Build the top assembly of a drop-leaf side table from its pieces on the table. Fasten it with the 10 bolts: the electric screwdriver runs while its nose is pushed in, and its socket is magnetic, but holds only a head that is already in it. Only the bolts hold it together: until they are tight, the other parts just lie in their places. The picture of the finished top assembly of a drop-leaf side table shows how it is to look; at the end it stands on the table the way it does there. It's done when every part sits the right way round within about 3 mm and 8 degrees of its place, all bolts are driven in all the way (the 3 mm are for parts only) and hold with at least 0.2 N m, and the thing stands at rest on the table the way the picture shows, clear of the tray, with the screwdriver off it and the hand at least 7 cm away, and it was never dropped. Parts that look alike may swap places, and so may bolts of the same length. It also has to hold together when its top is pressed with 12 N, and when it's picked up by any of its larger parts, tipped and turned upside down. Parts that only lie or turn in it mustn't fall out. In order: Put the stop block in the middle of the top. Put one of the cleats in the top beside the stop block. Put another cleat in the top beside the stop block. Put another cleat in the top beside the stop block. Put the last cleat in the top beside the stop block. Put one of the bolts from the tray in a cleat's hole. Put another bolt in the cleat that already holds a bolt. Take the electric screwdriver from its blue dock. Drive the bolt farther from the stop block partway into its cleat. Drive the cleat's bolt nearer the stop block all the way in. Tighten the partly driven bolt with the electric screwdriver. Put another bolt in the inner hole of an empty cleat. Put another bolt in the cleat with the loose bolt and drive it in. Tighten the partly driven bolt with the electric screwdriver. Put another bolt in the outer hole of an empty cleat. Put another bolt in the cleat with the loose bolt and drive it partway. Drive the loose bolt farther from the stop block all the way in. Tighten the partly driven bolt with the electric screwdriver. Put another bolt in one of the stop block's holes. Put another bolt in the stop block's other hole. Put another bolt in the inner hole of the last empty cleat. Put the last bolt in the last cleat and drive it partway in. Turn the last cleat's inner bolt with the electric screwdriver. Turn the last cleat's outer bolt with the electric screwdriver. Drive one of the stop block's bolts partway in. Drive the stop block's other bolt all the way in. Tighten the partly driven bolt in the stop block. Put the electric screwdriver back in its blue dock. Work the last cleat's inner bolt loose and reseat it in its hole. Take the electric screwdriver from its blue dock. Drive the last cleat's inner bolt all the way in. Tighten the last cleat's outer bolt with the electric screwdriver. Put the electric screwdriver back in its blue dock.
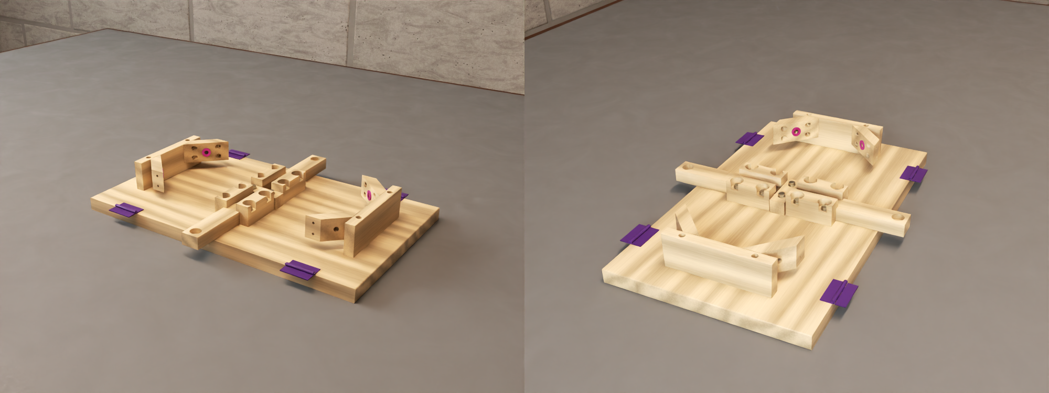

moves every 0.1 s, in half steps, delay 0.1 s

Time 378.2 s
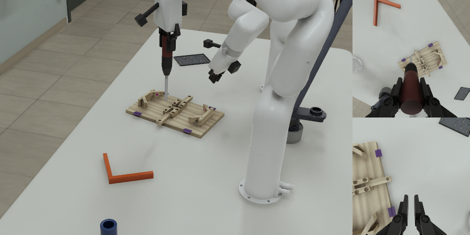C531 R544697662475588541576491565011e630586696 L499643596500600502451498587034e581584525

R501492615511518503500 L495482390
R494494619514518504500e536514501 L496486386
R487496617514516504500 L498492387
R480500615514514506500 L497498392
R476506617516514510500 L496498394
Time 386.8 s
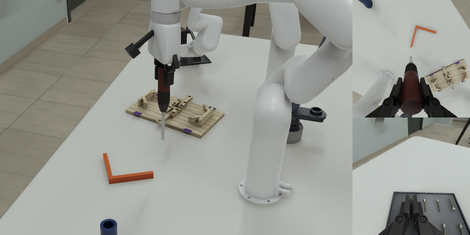C531 R521714754471554579594500534006e579590691 L497643541500600501451499587034e601590517

R500452492499500496500
R497460478496498493500
R492468454489496487500
R489474432483496480500
R486472408477494474500
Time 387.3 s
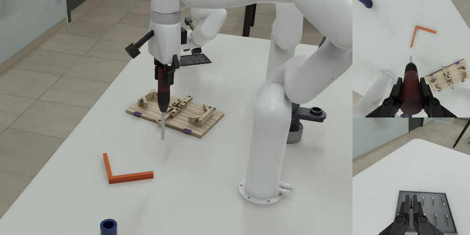C531 R519705743476564573593492537006e593585689 L497643541500600501451499587034e601590517

R485468398471492469500
R483470392469490468500
R484476388468490466500
R484482388469490468500
R480484383467488468500
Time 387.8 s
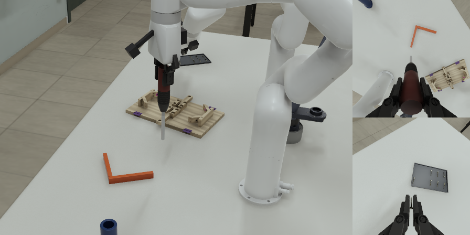C531 R515699718490584554586480548006e604583686 L497643541500600501451499587034e601590517

R480486383465486469500
R479488379465486469500
R481492380463486470500
R483498378463486470500
R482502382462486472500
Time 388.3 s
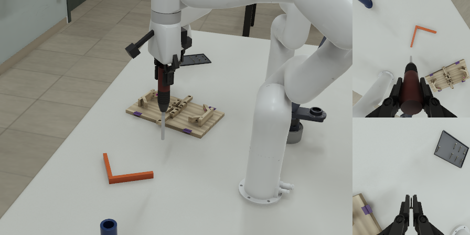C531 R510696688508596526573477565006e597584683 L497643541500600501451499587034e601590517

R485506379462484472500
R486508381462484474500
R485512379461484475500
R484516383461486477500
R485520392462488478500e434530477
